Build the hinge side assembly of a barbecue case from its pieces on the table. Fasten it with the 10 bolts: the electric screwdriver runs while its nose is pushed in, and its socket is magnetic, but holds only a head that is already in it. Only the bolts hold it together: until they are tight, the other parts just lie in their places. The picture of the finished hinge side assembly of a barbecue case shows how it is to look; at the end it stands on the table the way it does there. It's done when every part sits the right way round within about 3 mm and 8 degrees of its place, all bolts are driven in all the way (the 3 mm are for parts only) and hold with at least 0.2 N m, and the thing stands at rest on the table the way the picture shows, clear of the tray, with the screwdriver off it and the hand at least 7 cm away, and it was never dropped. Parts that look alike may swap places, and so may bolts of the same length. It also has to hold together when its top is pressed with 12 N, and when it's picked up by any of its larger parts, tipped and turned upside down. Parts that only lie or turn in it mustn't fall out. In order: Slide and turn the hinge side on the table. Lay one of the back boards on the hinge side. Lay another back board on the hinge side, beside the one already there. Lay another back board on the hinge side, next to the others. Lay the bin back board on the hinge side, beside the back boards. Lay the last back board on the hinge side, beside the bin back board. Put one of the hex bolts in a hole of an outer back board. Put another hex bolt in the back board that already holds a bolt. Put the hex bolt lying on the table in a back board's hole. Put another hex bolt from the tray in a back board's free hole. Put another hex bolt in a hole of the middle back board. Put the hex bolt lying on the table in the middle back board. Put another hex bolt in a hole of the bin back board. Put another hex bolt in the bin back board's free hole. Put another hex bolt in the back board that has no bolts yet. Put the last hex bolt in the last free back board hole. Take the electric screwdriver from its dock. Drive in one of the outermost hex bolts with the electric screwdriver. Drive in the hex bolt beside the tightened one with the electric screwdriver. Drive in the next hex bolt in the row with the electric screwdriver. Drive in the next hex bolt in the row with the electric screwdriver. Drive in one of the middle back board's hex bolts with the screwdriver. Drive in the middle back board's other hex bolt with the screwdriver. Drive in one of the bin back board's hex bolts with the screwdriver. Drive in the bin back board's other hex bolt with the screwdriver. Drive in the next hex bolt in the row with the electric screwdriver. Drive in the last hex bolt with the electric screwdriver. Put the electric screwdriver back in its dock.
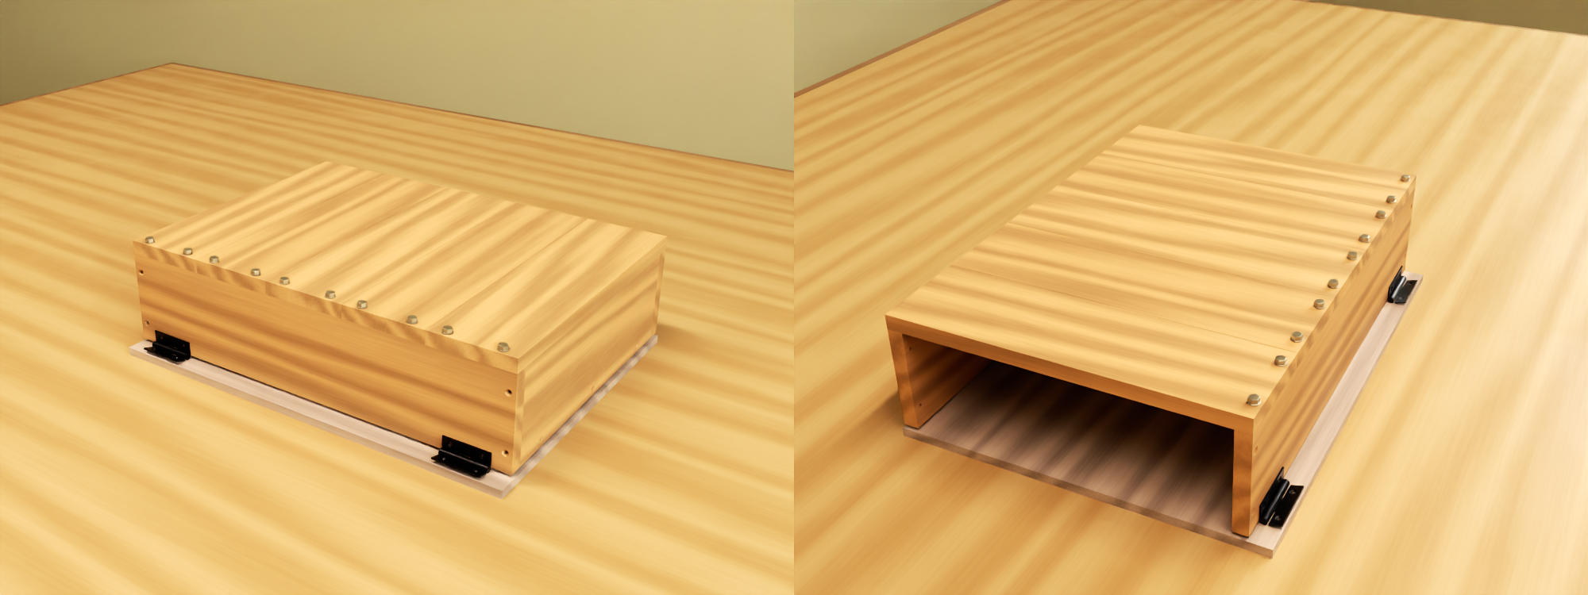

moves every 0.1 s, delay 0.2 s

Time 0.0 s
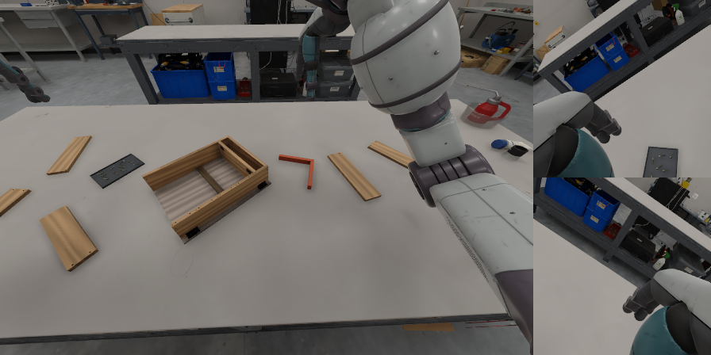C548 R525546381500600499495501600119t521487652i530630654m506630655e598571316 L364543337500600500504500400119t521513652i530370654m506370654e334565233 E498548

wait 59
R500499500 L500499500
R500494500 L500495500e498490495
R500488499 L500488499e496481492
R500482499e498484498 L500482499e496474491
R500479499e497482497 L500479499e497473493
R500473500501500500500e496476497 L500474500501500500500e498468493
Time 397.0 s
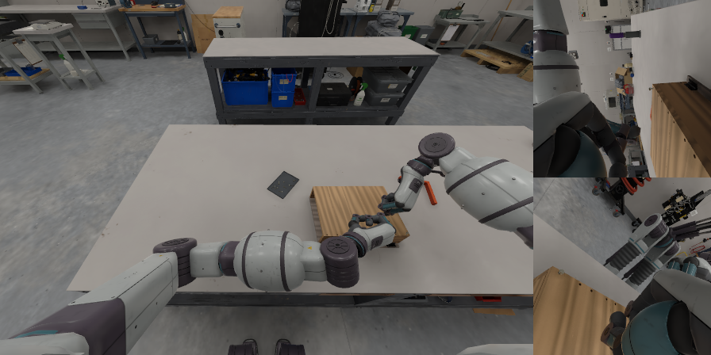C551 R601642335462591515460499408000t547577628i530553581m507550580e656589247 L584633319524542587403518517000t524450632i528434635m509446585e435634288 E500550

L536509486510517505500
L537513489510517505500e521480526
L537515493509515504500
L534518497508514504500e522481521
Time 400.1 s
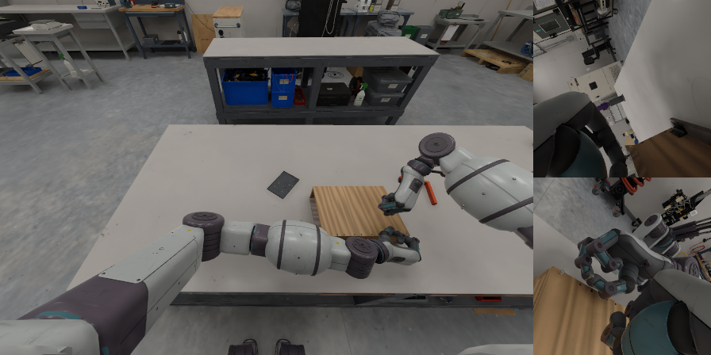C551 R601641335462591515460499408000t547577628i530553581m507550580e656589247 L615648314555524580418496557000t525449633i528434635m509446585e452624300 E500550

hold
L500501500
hold
hold
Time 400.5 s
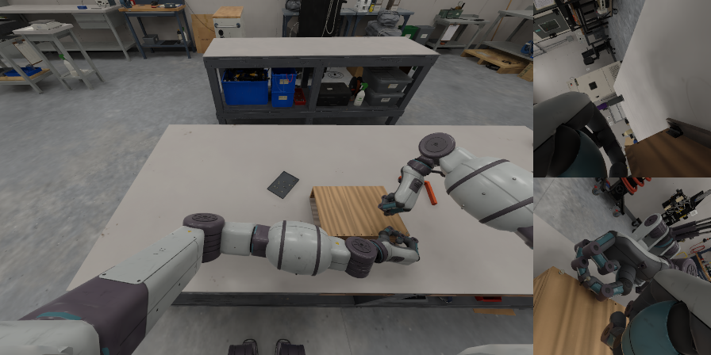C551 R601641335462591515460499408000t547577628i530553581m507550580e656589247 L615650314555524580418496557000t525449633i528434635m509446585e452624299 E500550

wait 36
L500501500
L500502500
hold
hold
hold
hold
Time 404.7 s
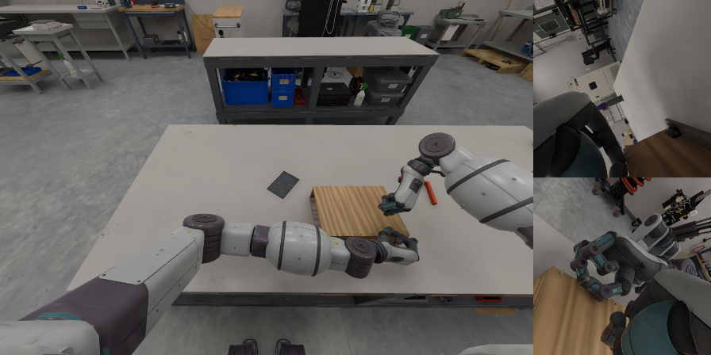C551 R601641335462591515460499408000t547577628i530553581m507550580e656589247 L615650314555524580418496557000t525449633i528434635m509446585e452624299 E500550

hold
hold
hold
hold
hold
hold
hold
hold
hold
L500499500
L500498500
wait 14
L500501500
hold
hold
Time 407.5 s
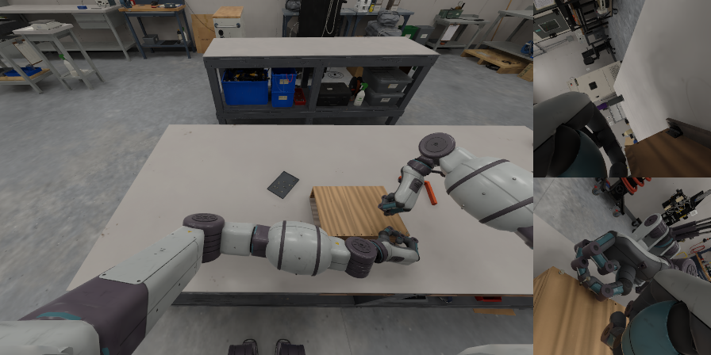C551 R601641335462591515460499408000t547577628i530553581m507550580e656589247 L615650314555524580418496557000t525449633i528434635m509446585e452624299 E500550

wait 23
L500501500
L499502500
hold
hold
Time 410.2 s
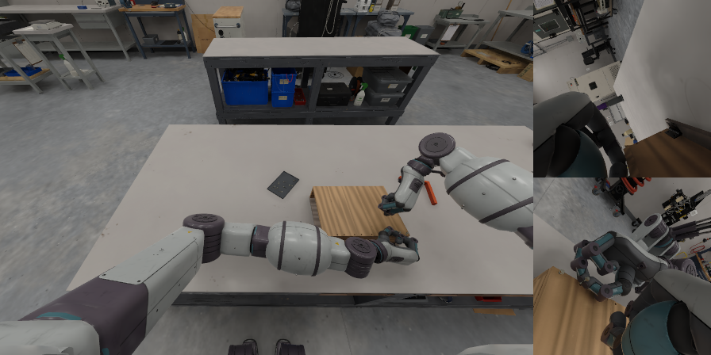C551 R601641335462591515460499408000t547577628i530553581m507550580e656589247 L615650314555524580418496557000t525449633i528434635m509446585e452625299 E500550

hold
hold
hold
hold
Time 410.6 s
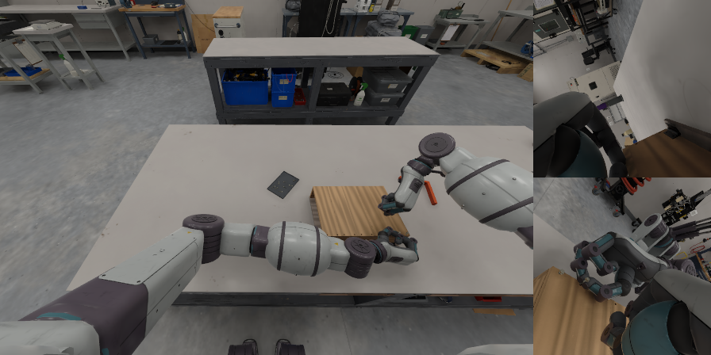C551 R601641335462591515460499408000t547577628i530553581m507550580e656589247 L615650314555524580418496557000t525449633i528434635m509446585e452625299 E500550

hold
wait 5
L500499500
L500498500
hold
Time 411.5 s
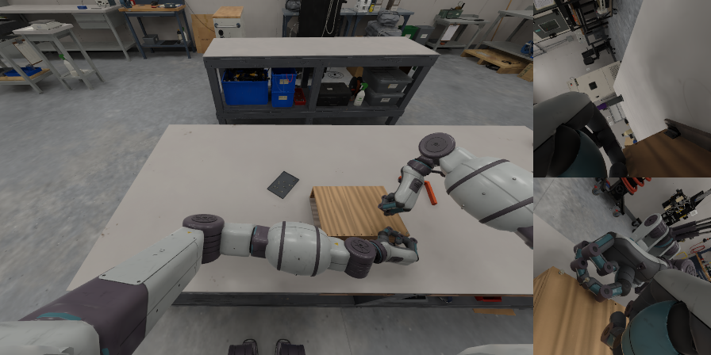C551 R601641335462591515460499408000t547577628i530553581m507550580e656589247 L615650314555524580418496557000t525449633i528434635m509446585e452625299 E500550

hold
hold
hold
hold
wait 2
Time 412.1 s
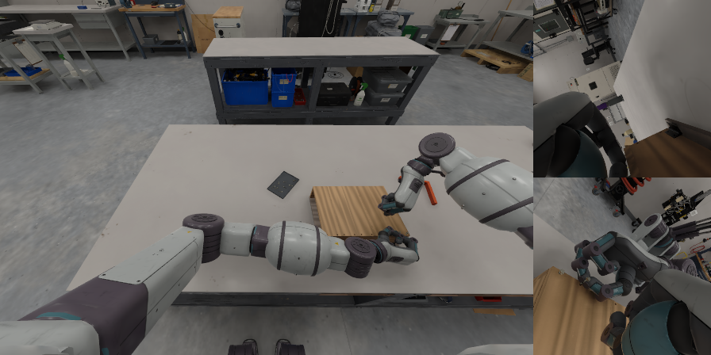C551 R601641335462591515460499408000t547577628i530553581m507550580e656589247 L615650314555524580418496557000t525449633i528434635m509446585e452624299 E500550

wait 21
L500501500
Le500498502
L500501500
hold
hold
hold
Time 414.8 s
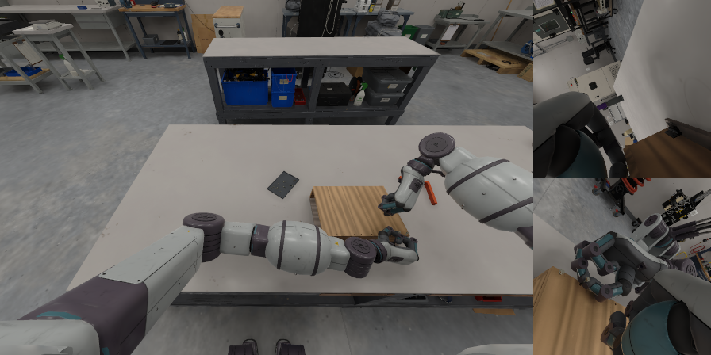C551 R601642335462591515460499408000t547577628i530553581m507550580e656589247 L615650314555524580418496557000t525449633i528434635m509446585e452624299 E500550

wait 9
L500499500
hold
L500499500
hold
hold
hold
hold
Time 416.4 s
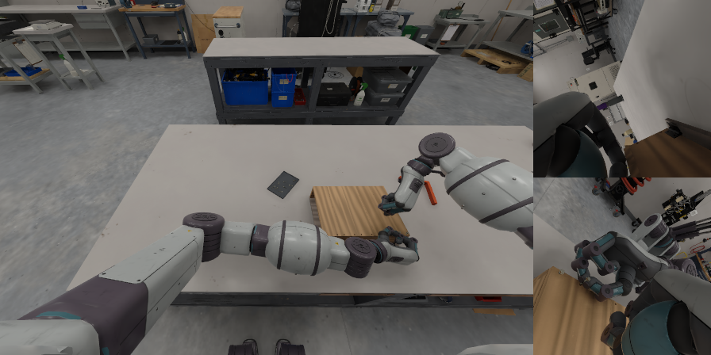C551 R601641335462591515460499408000t547577628i530553581m507550580e656589247 L615650314555524580418496557000t525449633i528434635m509446585e452624300 E500550

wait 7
L500499500
L500497500
L500496500
hold
hold
hold
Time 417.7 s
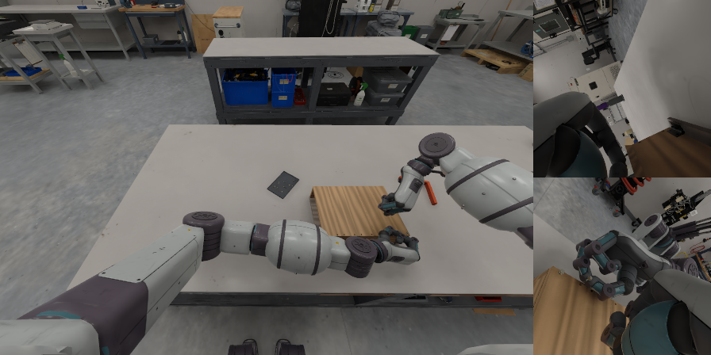C551 R601641335462591515460499408000t547577628i530553581m507550580e656589247 L615649314555524580418496557000t525449633i528434635m509446585e452623300 E500550

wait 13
L501502500
L501504500
L501505500
L500503500
hold
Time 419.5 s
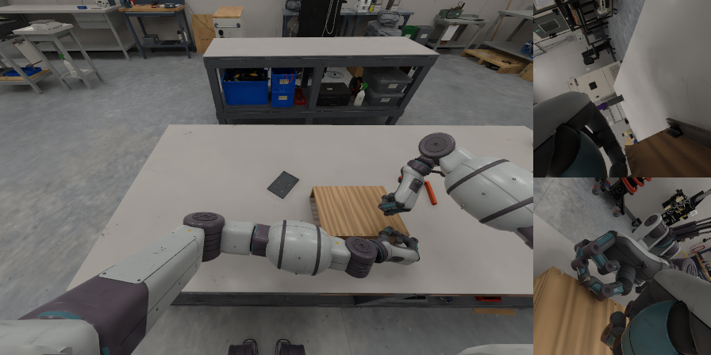C551 R601642335462591515460499408000t547577628i530553581m507550580e656589247 L615650314555524580418496557000t525449633i528434635m509446585e452624300 E500550

hold
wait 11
L500499500
hold
L500499500
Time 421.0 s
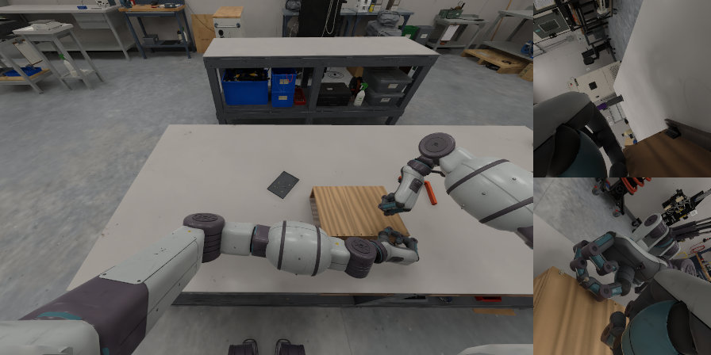C551 R601641335462591515460499408000t547577628i530553581m507550580e656589247 L615650314555524580418496557000t525449633i528434635m509446585e452624299 E500550

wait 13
L499500500
hold
hold
hold
